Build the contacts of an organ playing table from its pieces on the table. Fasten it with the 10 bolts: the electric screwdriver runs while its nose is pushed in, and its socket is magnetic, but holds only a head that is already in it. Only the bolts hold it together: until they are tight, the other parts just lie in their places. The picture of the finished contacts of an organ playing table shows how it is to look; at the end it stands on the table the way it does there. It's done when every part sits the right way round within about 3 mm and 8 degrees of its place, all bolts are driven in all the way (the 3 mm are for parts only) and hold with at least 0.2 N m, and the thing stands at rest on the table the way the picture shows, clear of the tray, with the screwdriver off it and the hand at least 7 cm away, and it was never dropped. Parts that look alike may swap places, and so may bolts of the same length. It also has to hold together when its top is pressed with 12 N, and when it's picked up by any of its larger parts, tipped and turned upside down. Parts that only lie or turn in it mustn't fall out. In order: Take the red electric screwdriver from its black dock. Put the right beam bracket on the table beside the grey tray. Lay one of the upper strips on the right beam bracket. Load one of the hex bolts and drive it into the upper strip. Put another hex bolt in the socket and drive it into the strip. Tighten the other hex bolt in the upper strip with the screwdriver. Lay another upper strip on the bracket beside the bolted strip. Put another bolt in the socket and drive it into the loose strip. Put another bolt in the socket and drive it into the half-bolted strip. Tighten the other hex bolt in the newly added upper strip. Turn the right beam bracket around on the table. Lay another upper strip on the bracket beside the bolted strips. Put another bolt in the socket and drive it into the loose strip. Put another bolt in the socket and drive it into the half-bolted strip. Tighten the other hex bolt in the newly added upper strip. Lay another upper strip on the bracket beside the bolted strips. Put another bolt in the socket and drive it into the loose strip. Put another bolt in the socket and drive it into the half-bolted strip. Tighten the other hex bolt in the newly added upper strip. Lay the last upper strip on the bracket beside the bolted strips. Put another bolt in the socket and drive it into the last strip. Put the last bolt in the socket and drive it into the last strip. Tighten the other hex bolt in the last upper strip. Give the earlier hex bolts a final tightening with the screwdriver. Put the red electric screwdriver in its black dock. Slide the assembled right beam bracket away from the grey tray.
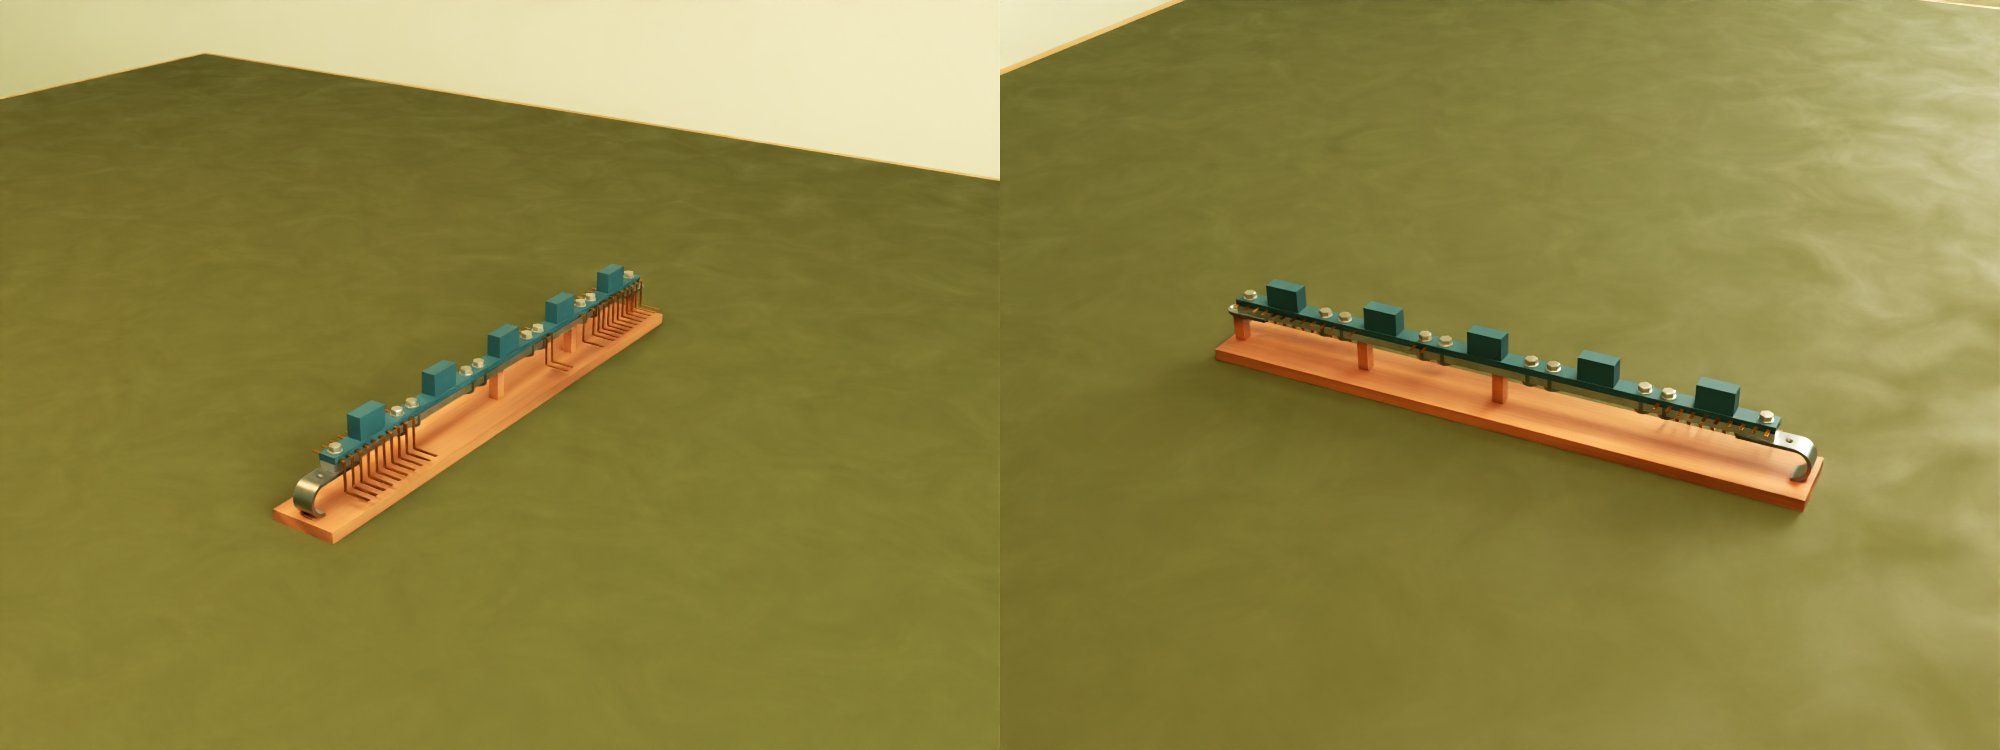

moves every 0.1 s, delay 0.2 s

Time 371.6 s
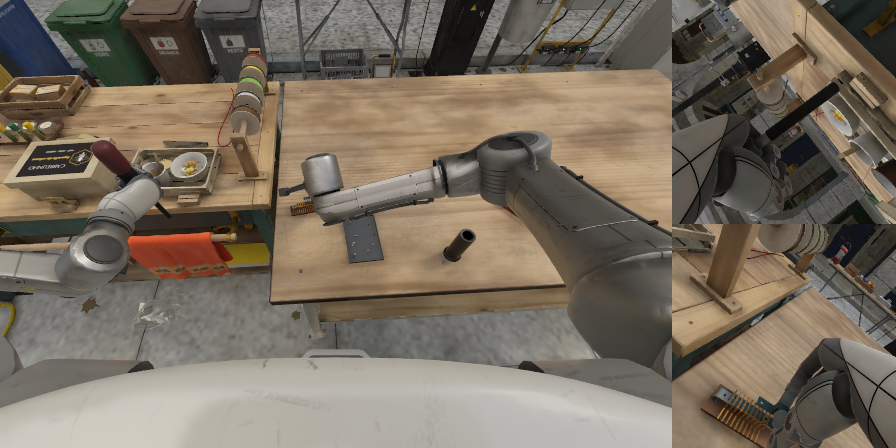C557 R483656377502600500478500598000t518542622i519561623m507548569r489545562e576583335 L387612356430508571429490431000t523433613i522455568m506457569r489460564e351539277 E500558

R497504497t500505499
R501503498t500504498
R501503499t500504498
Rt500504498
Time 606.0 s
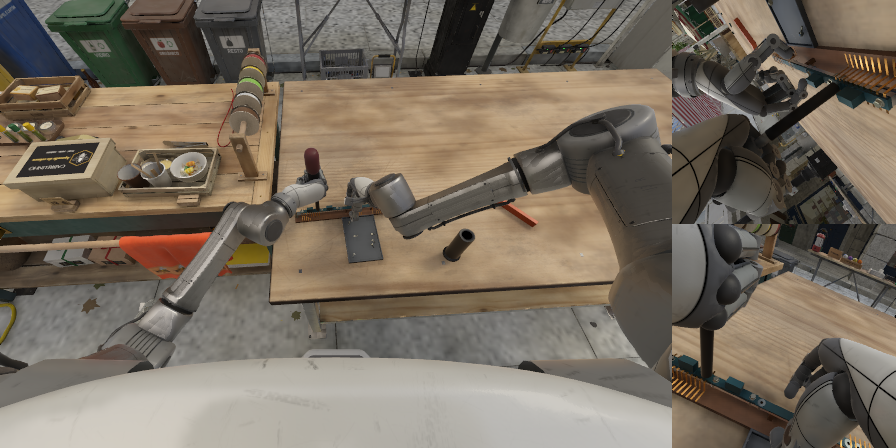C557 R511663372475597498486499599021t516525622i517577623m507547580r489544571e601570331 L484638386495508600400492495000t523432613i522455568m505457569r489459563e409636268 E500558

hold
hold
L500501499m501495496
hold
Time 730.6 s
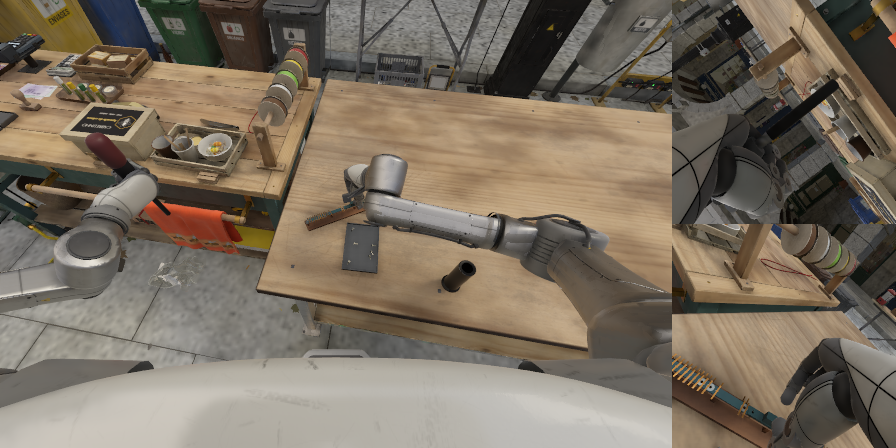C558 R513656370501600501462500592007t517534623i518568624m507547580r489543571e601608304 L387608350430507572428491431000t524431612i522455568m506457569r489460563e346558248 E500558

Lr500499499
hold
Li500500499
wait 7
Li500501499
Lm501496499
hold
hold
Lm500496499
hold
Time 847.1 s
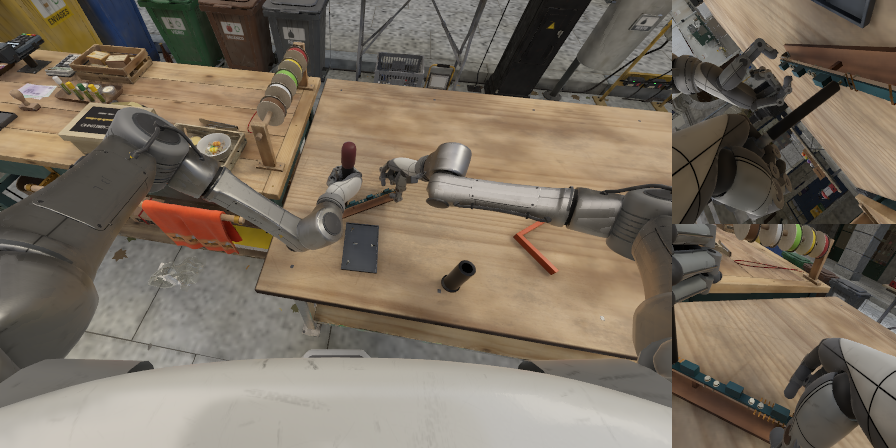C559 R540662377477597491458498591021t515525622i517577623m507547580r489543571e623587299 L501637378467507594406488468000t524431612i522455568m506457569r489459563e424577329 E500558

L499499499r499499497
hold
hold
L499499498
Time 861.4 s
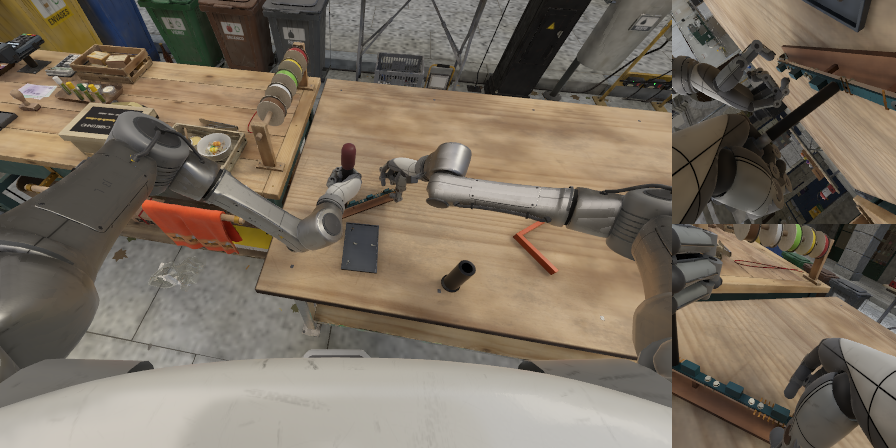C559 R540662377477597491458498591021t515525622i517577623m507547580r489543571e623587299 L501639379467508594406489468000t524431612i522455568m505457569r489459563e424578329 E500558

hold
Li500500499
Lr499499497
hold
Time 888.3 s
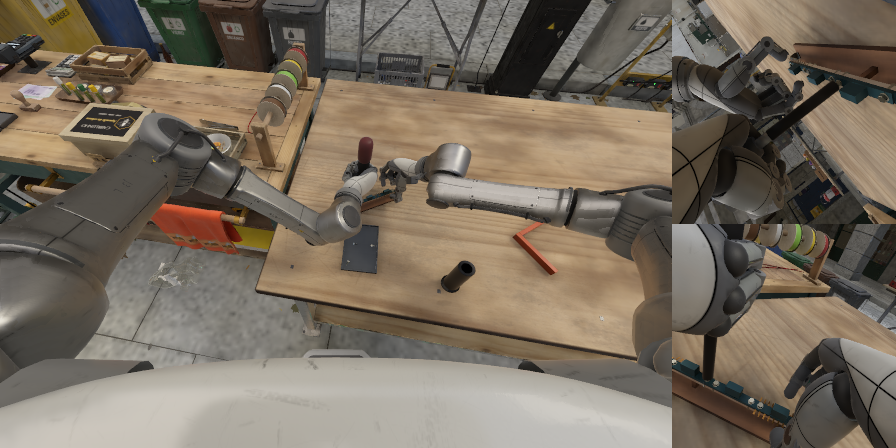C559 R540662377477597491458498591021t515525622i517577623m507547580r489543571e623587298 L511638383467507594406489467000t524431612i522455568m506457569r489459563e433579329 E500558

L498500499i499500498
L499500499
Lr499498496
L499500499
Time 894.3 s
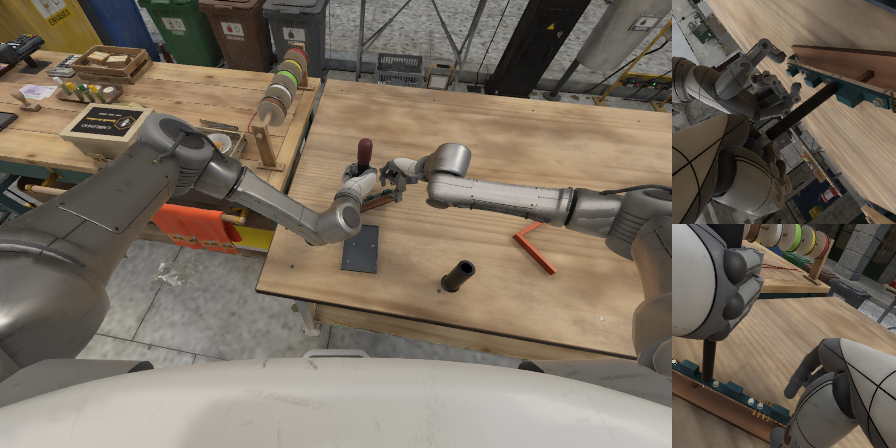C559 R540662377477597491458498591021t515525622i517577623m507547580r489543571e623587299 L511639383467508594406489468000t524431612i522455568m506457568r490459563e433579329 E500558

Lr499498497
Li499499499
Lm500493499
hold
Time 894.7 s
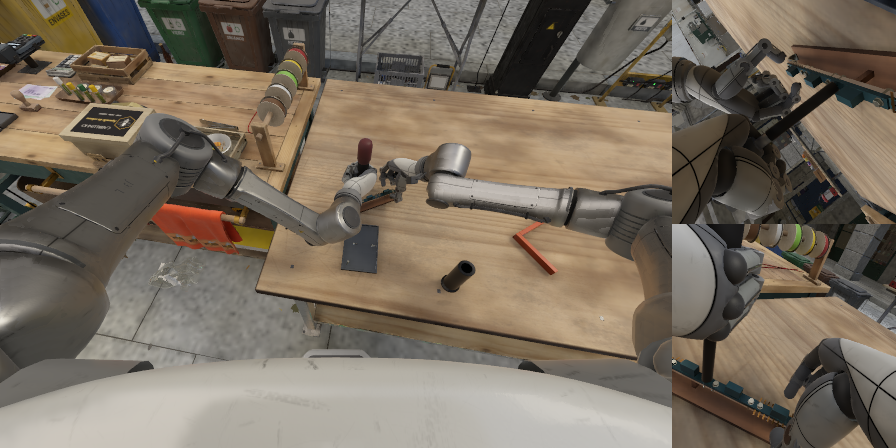C559 R540662377477597491458498591021t515525622i517577623m507547580r489543571e623587299 L511639383467508594406489468000t524431612i522455568m506457568r489459563e433579329 E500558

L499501499
L499502499
hold
L500502499m500494498
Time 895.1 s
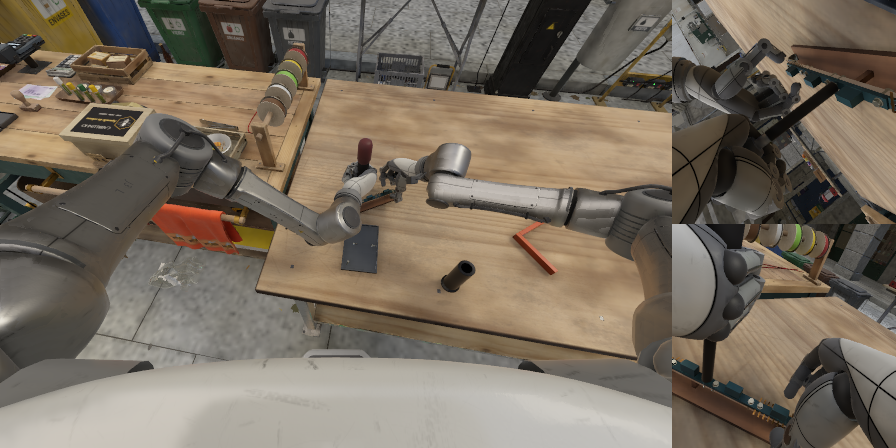C559 R540662377477597491458498591021t515525622i517577623m507547580r489543571e623587299 L511640383467508594406489467000t524431612i522455568m506456569r489459563e433579329 E500558

L500503499
hold
Li500500499m500494497
L499503499
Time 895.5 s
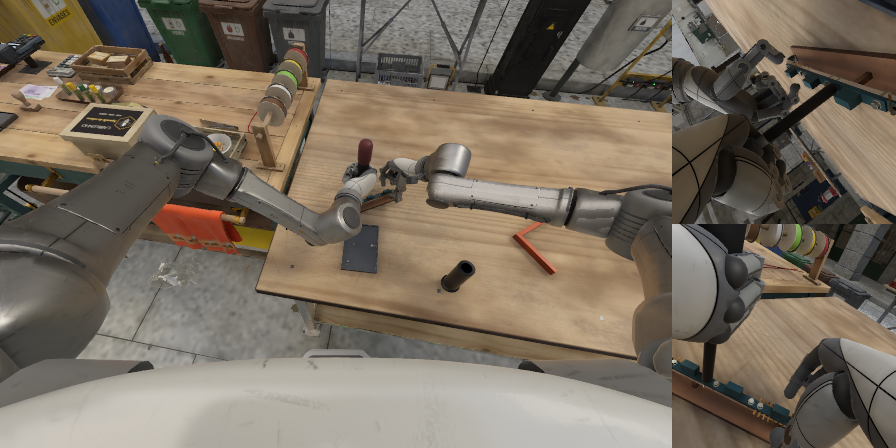C559 R540662377477597491458498591021t515525622i517577623m507547580r489543571e623587299 L511640383467508594406489468000t524431612i522455568m506456569r489459563e433580329 E500558

hold
hold
hold
Li500500498
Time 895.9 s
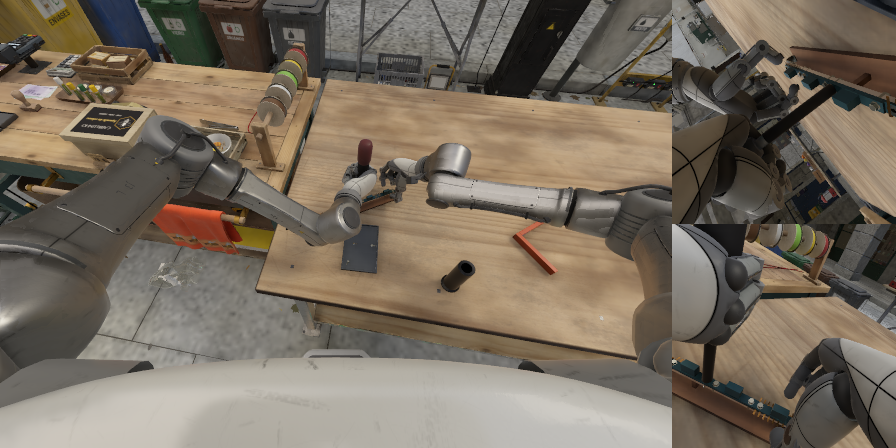C559 R540662377477597492458498591021t515525622i517577623m507547580r489543571e623587299 L511641384467509594406489468000t524431612i522455568m506457569r489459563e433580329 E500558

Lr501499496
hold
hold
Li500499499
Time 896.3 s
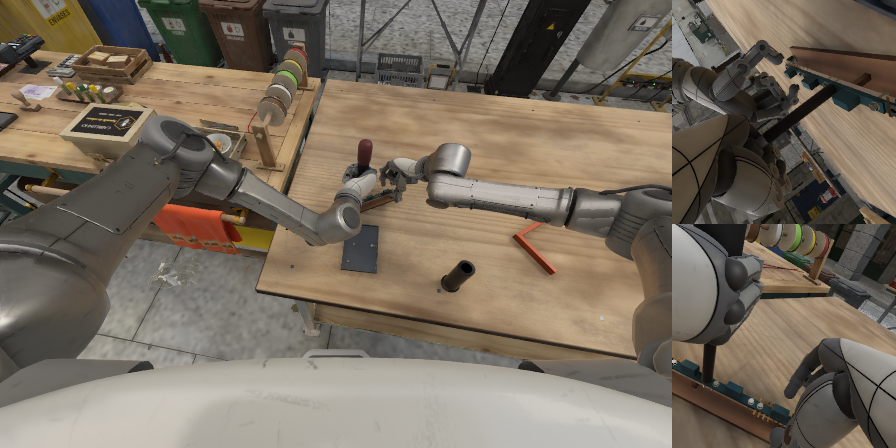C559 R540662377477597491458498591021t515525622i517577623m507547580r489543571e623587299 L511641384467509594406489467000t523431612i522455568m506457568r489460562e433580329 E500558

Lr500498498
hold
Lm500493498
hold
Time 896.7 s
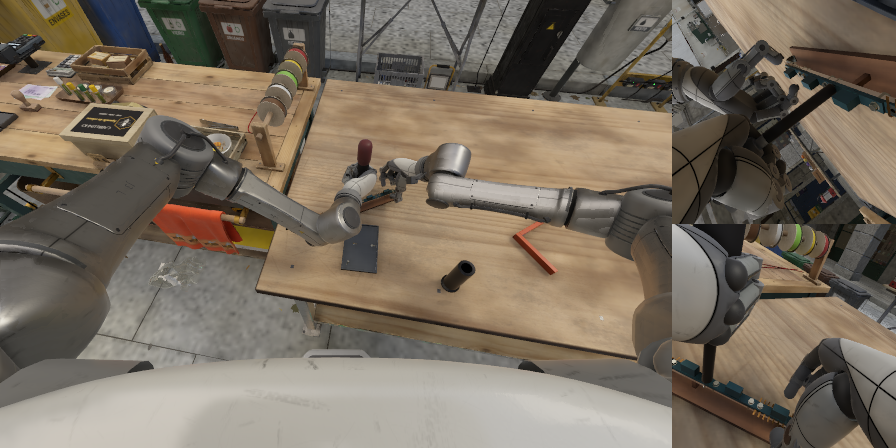C559 R540662377477597491458498591021t515525622i517577623m507547580r489543571e623587299 L511641384467509594406489468000t523432612i522455568m506457569r490460563e433580329 E500558

Lr499498497
hold
Li500499499
hold
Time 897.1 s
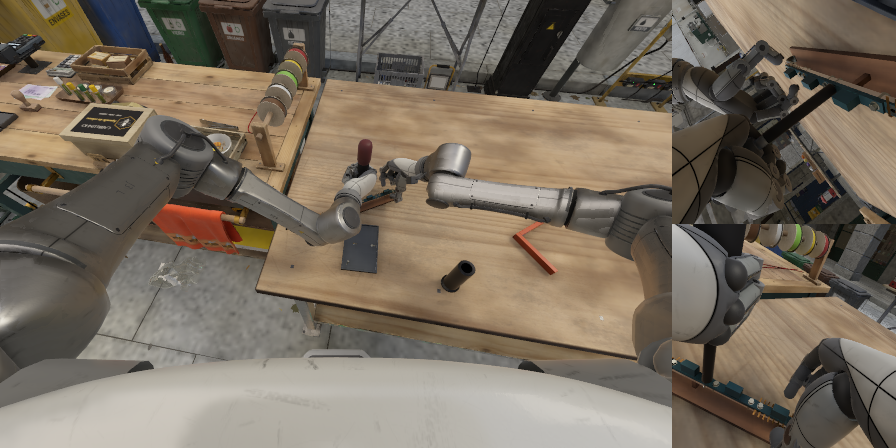C559 R540662377477597491458498591021t515525622i517577623m507547580r489543571e623587299 L511641384467509594406489468000t523432612i522455568m506457569r489460563e433580329 E500558

hold
L499500498
L499499498
hold
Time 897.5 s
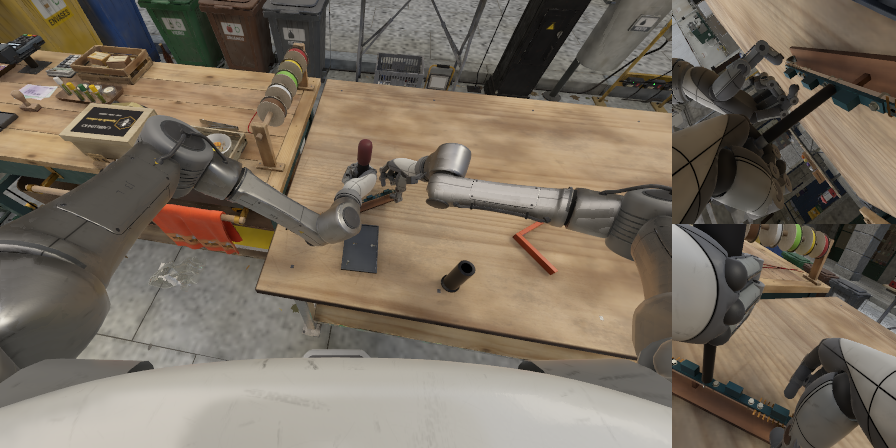C559 R540662377477597491458498591021t515525622i517577623m507547580r489543571e623587299 L511641383467509594406489468000t523432612i522455568m506457569r489460563e433580329 E500558

L499499499r500498498
L499498498
Lm500493497
L500499499
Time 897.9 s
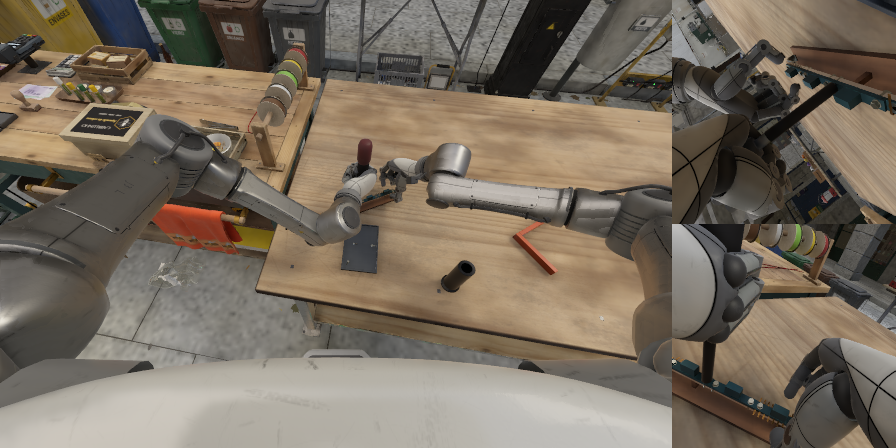C559 R540662377477597491458498591021t515525622i517577623m507547580r489543571e623587299 L511640383467509594406489468000t523431612i522455568m506457569r489459563e433580329 E500558

hold
hold
Lr501498497
hold
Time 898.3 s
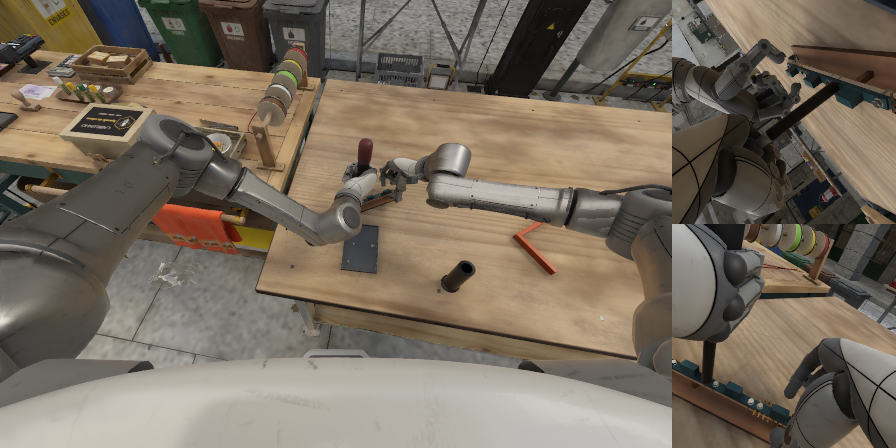C559 R540662377477597491458498591021t515525622i517577623m507547580r489543571e623587299 L511640383467508594406489467000t524431612i522455568m506457569r489459564e433580329 E500558

L499500499
Lr500498497
hold
Lm500493496
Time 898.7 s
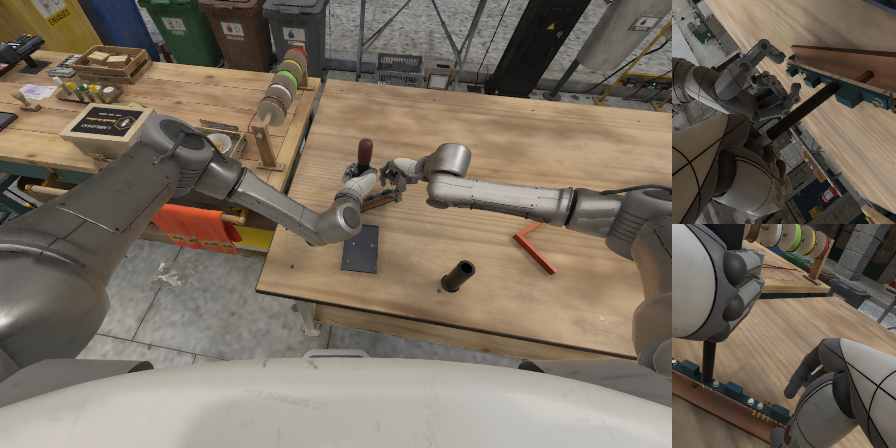C559 R540662377477597491458498591021t515525622i517577623m507547580r489543571e623587299 L511640383467508594406489468000t524431612i522455568m506457569r490459563e433580329 E500558

hold
Lr499498497
hold
hold
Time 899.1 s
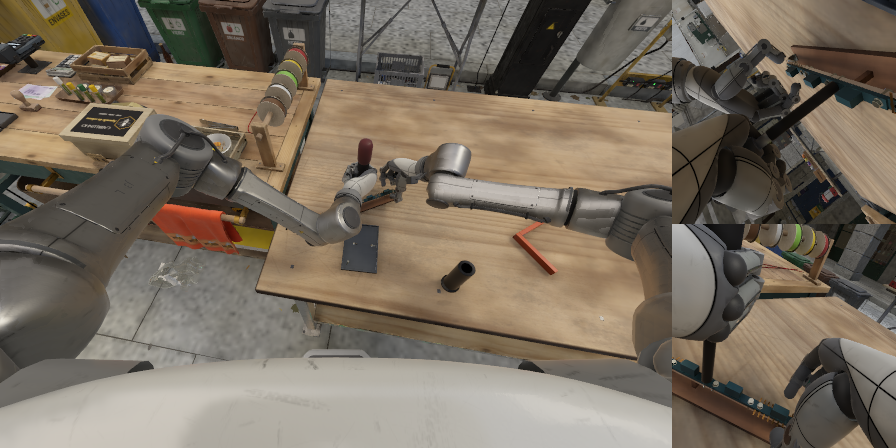C559 R540662377477597491458498591021t515525622i517577623m507547580r489543571e623587299 L511640383467508594406489468000t524431612i522455568m506457569r490459563e433580329 E500558

hold
Lr500498496
hold
hold
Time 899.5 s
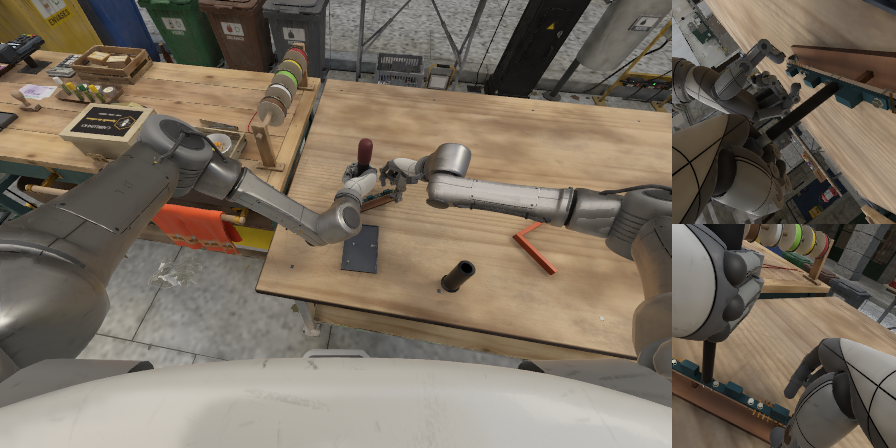C559 R540662377477597491458498591021t515525622i517577623m507547580r489543571e623587299 L511640383467508594406489467000t524431612i522455568m506457569r489459563e433580329 E500558

hold
hold
hold
Lm499493497
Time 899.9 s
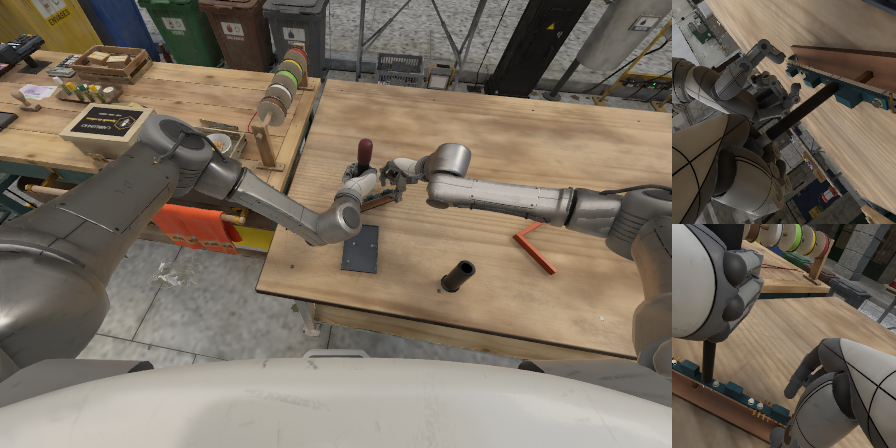C559 R540662377477597491458498591021t515525622i517577623m507547580r489543571e623587299 L511640383467508594406489468000t524431612i522455568m506457569r489459563e433580329 E500558

hold
hold
hold
hold
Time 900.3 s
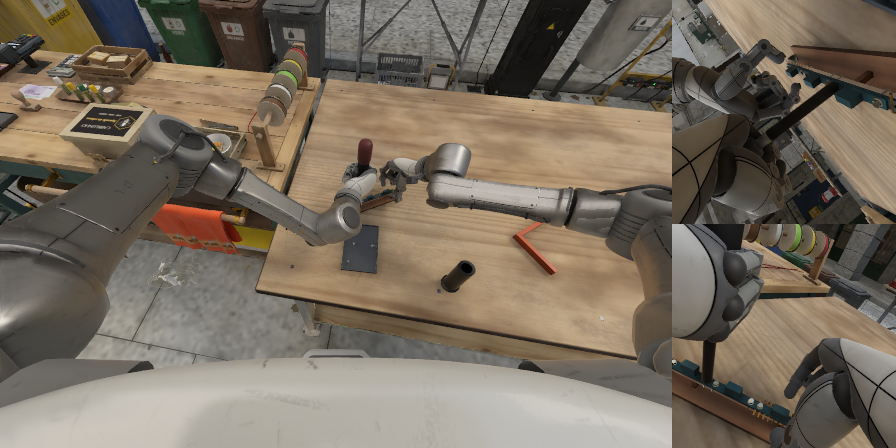C559 R540662377477597491458498591021t515525622i517577623m507547580r489543571e623587299 L511640383467508594406489468000t524431612i522455568m505457569r489459563e433580329 E500558

hold
hold
Li499500499r500498497
Lm500492497
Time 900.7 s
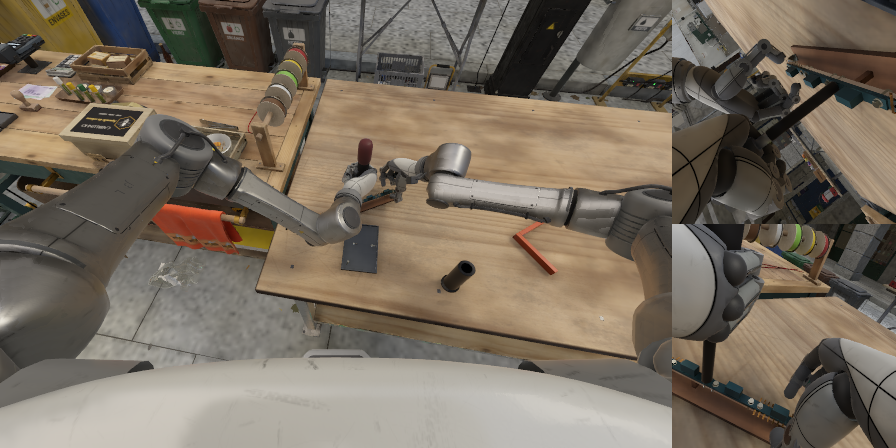C559 R540662377477597491458498591021t515525622i517577623m507547580r489543571e623587299 L511640383467508594406489468000t524431612i522455568m505457569r489459563e433580329 E500558

hold
hold
Lm501493497
hold
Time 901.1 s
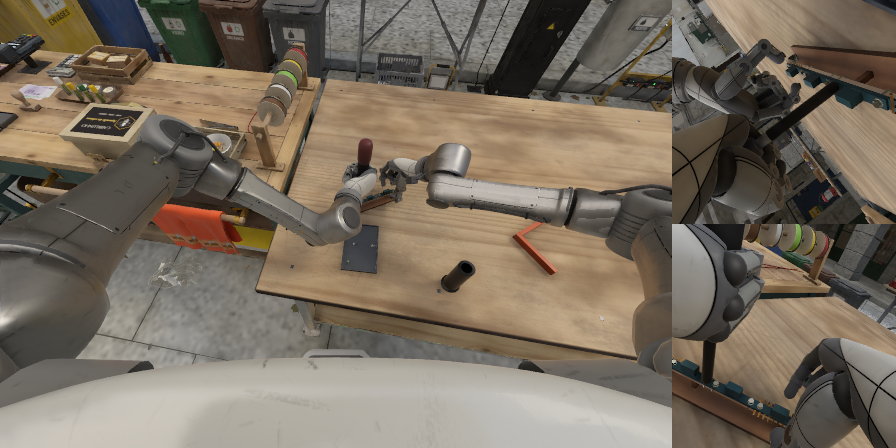C559 R540662377477597491458498591021t515525622i517577623m507547580r489543571e623587299 L511640383467508594406489467000t524431612i522455568m505457569r489459563e433580329 E500558

hold
hold
Li500499499
hold
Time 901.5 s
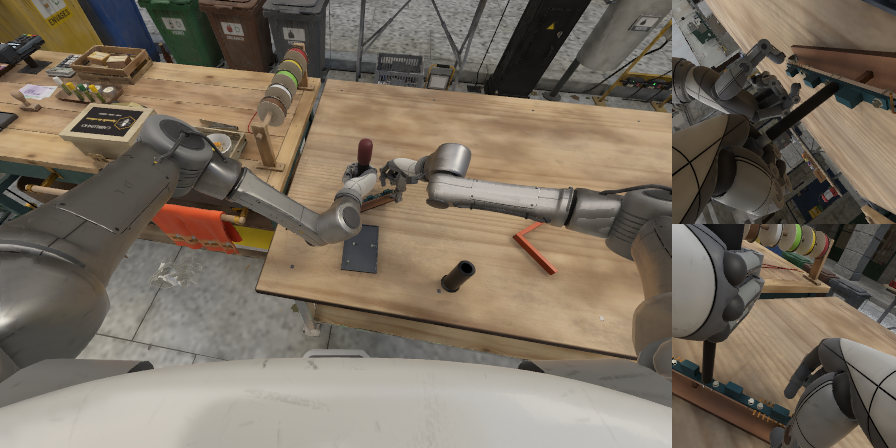C559 R540662377477597491458498591021t515525622i517577623m507547580r489543571e623587299 L511640383467508594406489468000t524431612i522455568m506457569r489459563e433580329 E500558

hold
hold
Lm499493496
Lr500497497
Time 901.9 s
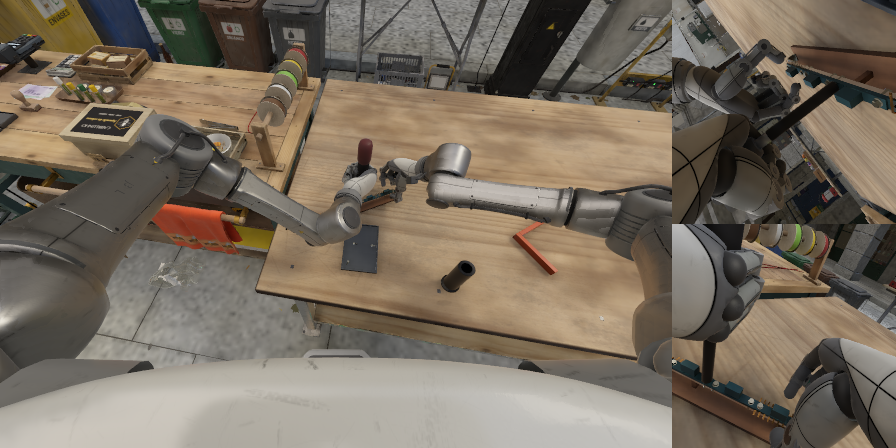C559 R540662377477597491458498591021t515525622i517577623m507547580r489543571e623587299 L511640383467508594406489468000t524431612i522455568m506457569r489459563e433580329 E500558

hold
hold
Li501499498
L497500498502500497500
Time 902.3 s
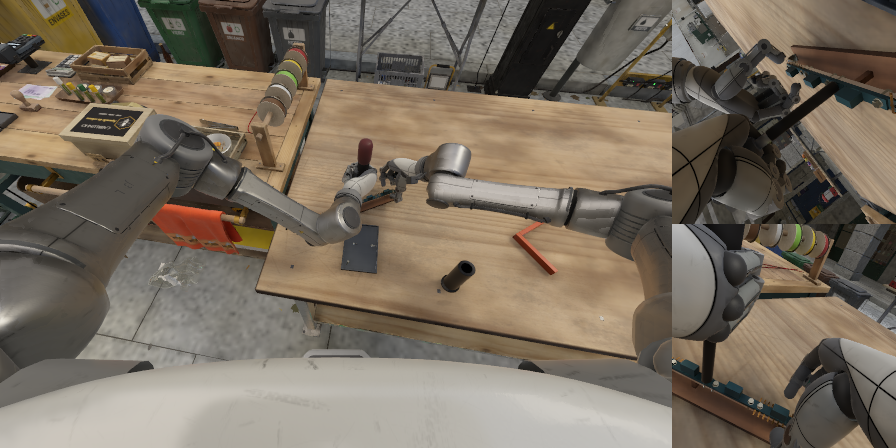C559 R540662377477597491458498591021t515525622i517577623m507547580r489543571e623587299 L511640383467508594406489468000t524431612i522455568m506457569r489459563e433580329 E500558

L494500496503500494500r500498497
L491501495504500491500
L489501494506500489500m500492497
L488502494506500488500i499500499e493512494
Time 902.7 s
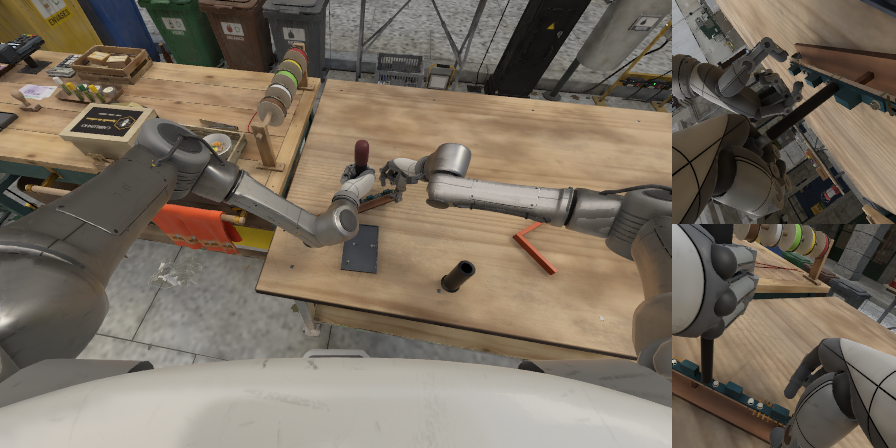C559 R540662377477597491458498591021t515525622i517577623m507547580r489543571e623587299 L510640382467508594406496467000t524431612i523455568m506457569r489459563e432581329 E500558

L488502494506500488500
L488503494506500487500
L488504494506500487500
L489504494506500489500
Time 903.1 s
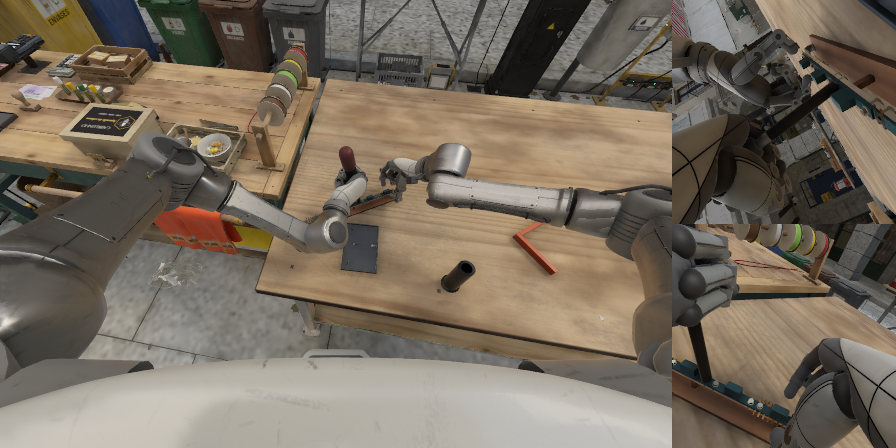C559 R540662377477597491458498591021t515525622i517577623m507547580r489543571e623587299 L505640381468506595407515468000t524431612i522455568m506457569r489459563e428586326 E500558

L491503495505500490500
L494502496504500493500
L496501498503500496500r499498497e503504499
L497498498
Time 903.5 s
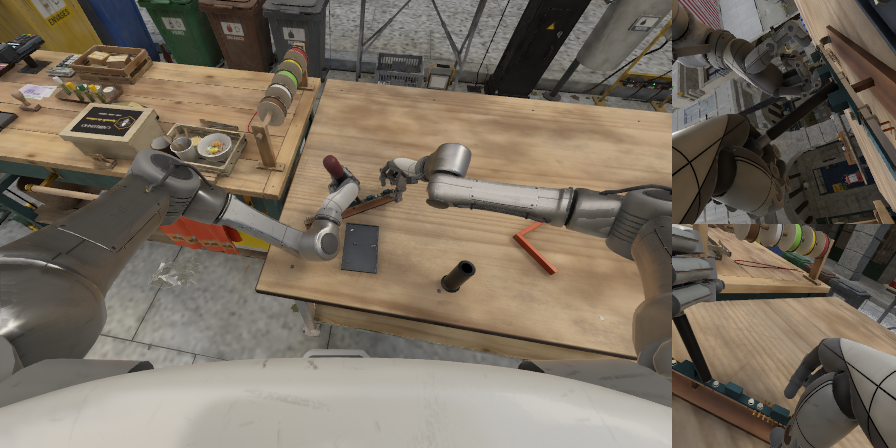C559 R540662377477597491458498591021t515525622i517577623m507547580r489543571e623587299 L502642379469505595411533469000t524431612i522455568m506457569r490459563e425592322 E500558

L498496499m500493496
L498494499500499500500
L498493498
L498494498
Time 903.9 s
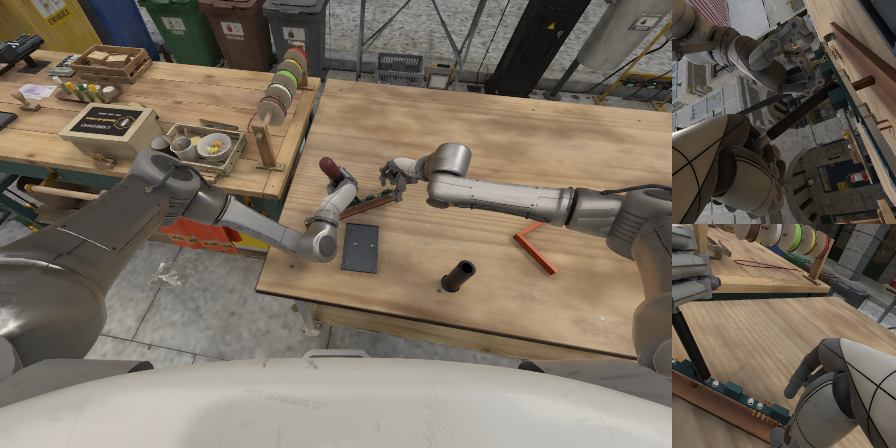C559 R540662377477597491458498591021t515525622i517577623m507547580r489543571e623587299 L501641379469503595411535470000t524431612i522455568m506457569r489459563e424592322 E500558

L499495499
hold
Lr500498497
hold
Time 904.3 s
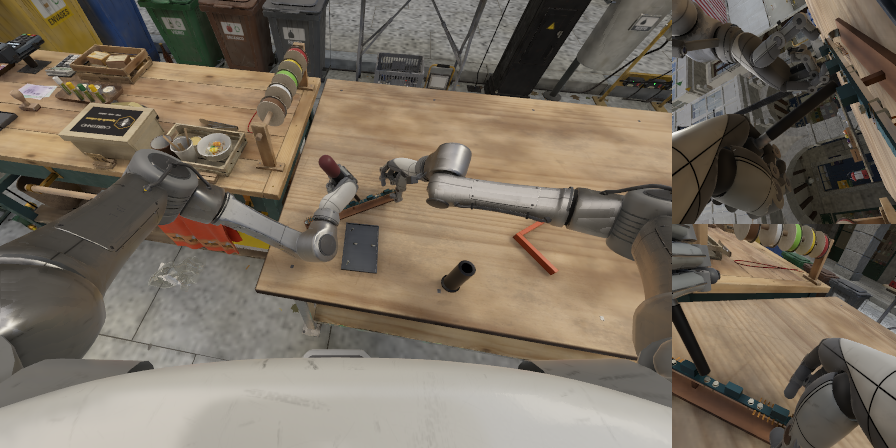C559 R540662377477597491458498591021t515525622i517577623m507547580r489543571e623587299 L501640378469503595412536470000t524431612i522455568m506457569r489459563e424591322 E500558

hold
hold
hold
hold
hold
hold
hold
hold
L499499499499500500500
hold
L499498499
Li500500498
Lr500497497
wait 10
Lm500492497
hold
hold
Li499500499r500498497
hold
hold
hold
hold
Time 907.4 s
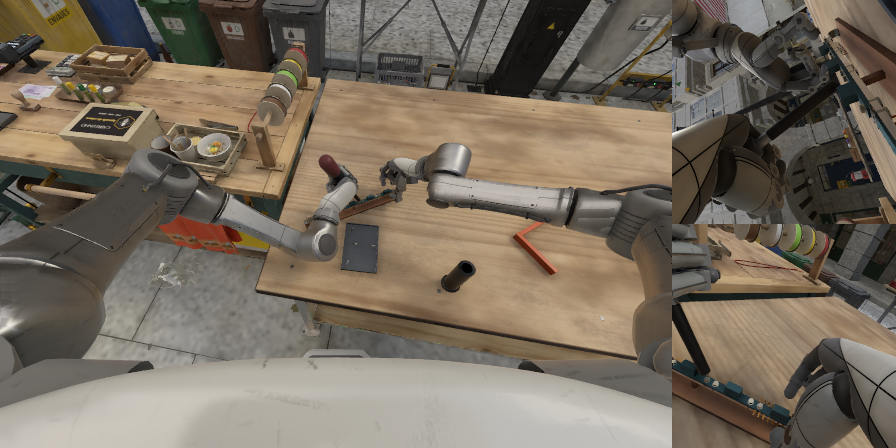C559 R540662377477597491458498591021t515525622i517577623m507547580r489543571e623587299 L501640378469503595411535469000t524431612i522455568m506457569r489459563e424591322 E500558

hold
Li500500499m500493496
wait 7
Lr499498497
hold
L499498499
R499495499 L498492498
R499491499500500499500 L495484497499499501500m499492496
R499480498501500497500 L488474495498498502500e487483505
R498469498503500494500 L482465493498497503500r500497497
R498460498505500489500 L472464491498496504500e474474504
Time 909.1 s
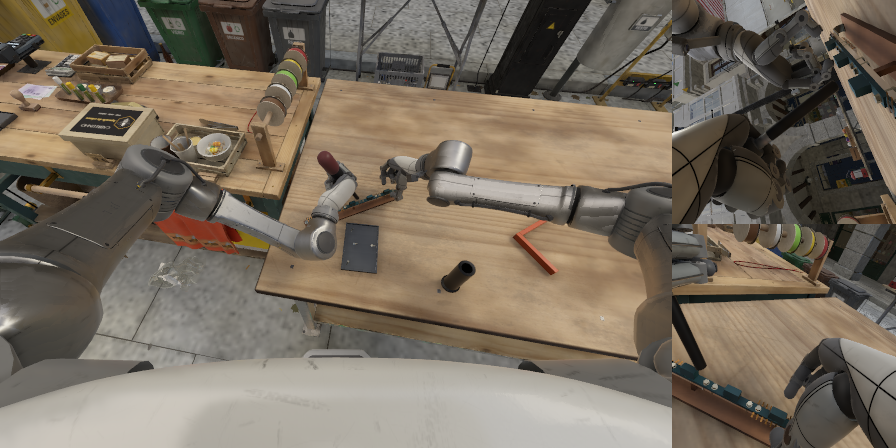C559 R540659377478597491458499591021t515525622i517577623m507547580r489543571e624586299 L499635378468504595411534468000t524431612i522455568m506457569r489459563e422589323 E500558

R497456497506500485500 L464467488498495504500
R497462497505500487500e497476515 L458473487497495504500e467477496
R497473498503500490500 L456478488498495504500
R498486499 L455483487498494505500e466480489
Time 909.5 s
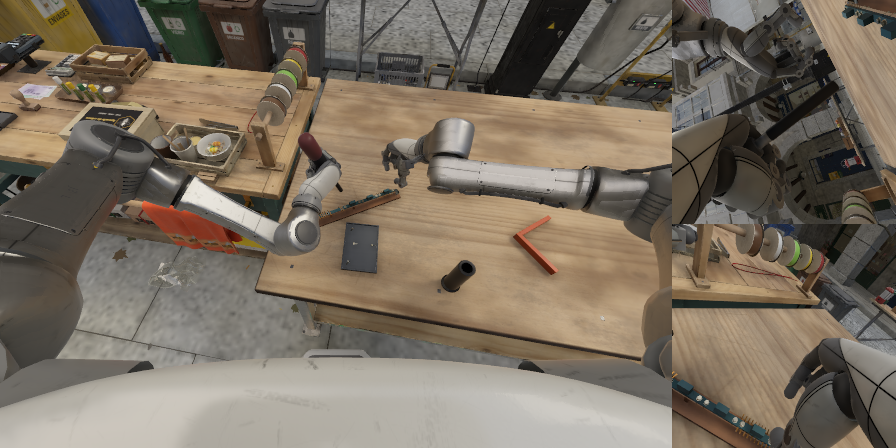C559 R540643377495600499458498591021t515525622i517577623m507547580r489543571e625578301 L486621374462505592411527462000t524431612i522455568m505457569r489459563e410578324 E500558

L453486487497494505500
R500498499 L453488486497495504500m500492496e465481485
L453490485497495504500
R500498499501500500500 L452491486497495504500e467481480
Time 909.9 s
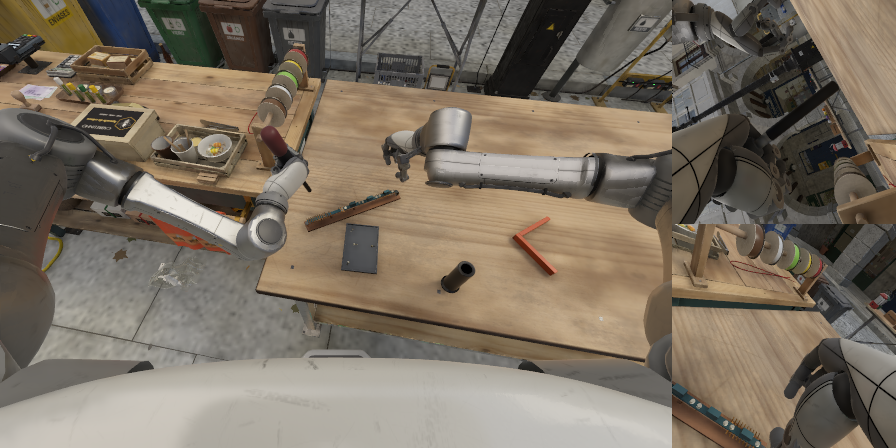C558 R537638379501600501457500591021t515525622i517577623m507547580r489543571e621573308 L462615370455505589413520454000t524431612i522455568m505457569r489459563e391570321 E500558

L452492487498495504500
L452494486497494504500e470481476
L451496486497494504500
L451497487497495504500r500498496
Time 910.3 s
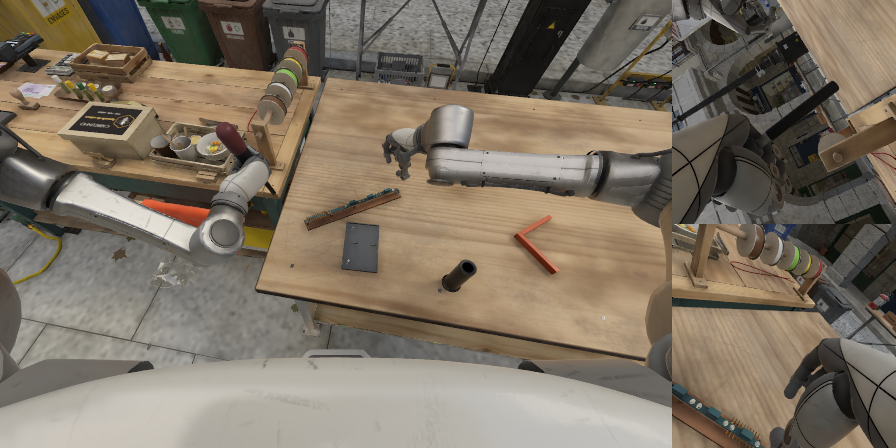C559 R541637377501600501458499591021t515525622i517577623m507547580r489543571e625572304 L445610363449506586415512449000t524431612i522455568m506457569r489459563e379560311 E500558

L451497487497495504500e468485462
L452497486496495504500m501492497
L452498486496495503500
L452499486496495503500i500500498
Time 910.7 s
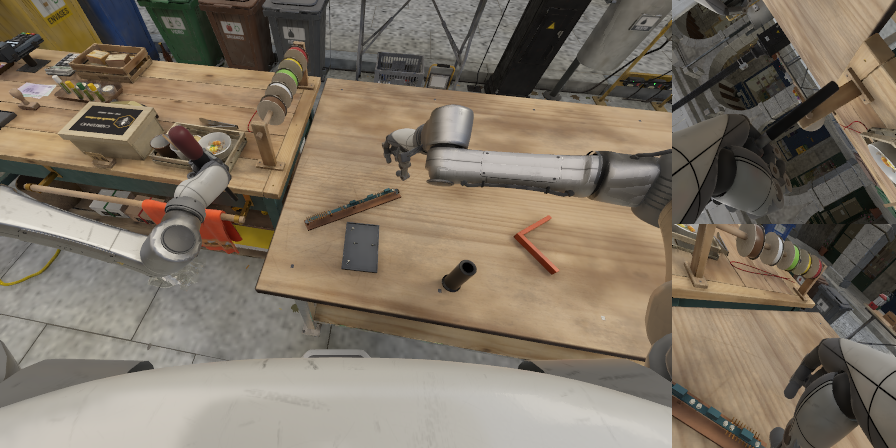C559 R541637377501600501458499591021t515525622i517577623m507547580r489543571e625573304 L423610357443506582418505443000t524431612i522455568m506457569r489459563e365552297 E500558

L453501486496494504500
L455502488496494504500
L458502489495494504500m499492496
L468502491495495503500
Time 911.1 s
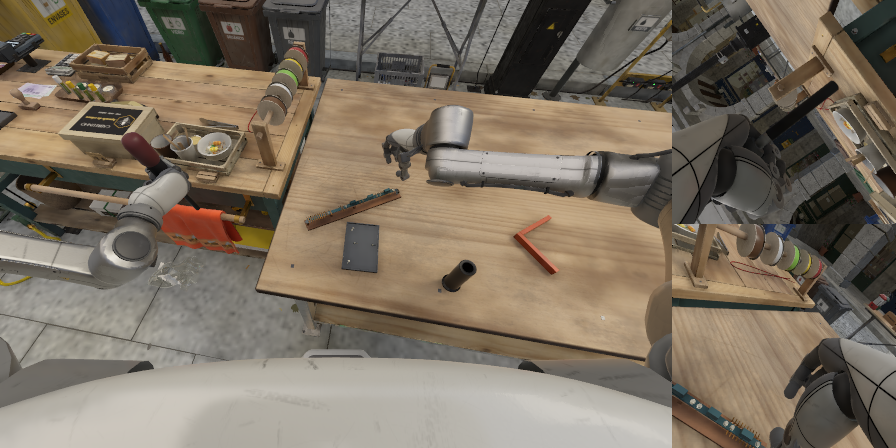C559 R541637377501600501458499591021t515525622i517577623m507547580r489543571e625573305 L402610351436506577423497436000t524431612i522455568m507457569r489459563e355544280 E500558

L480502494497496502500
L490500497498498501500r500498497
hold
hold
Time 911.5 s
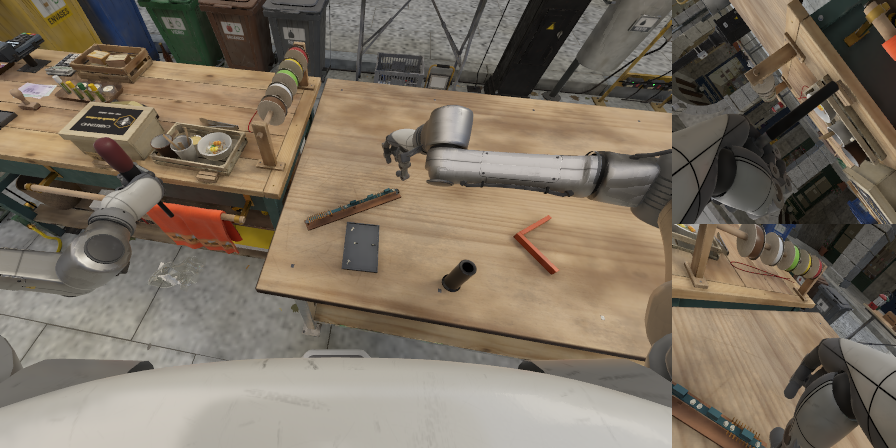C558 R539636380501600501457499590021t515525622i517577623m507547580r489543571e624572309 L387611350430507571428490431000t524431612i522455568m506457569r489459563e351539272 E500558

Li500500499
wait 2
Lm500492497
Lr499497498
L501496499
L501492499
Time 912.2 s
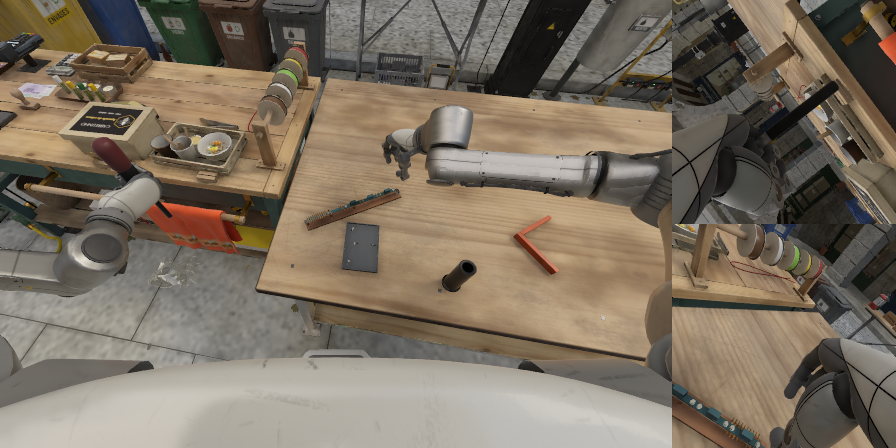C558 R539636380501600501457499590021t515525622i517577623m507547580r489543571e624572309 L387611350430507571428489431000t524431612i523455568m506457569r490459563e351538271 E500558

L501490499
L501490498r500498497
L501493498
L501496499
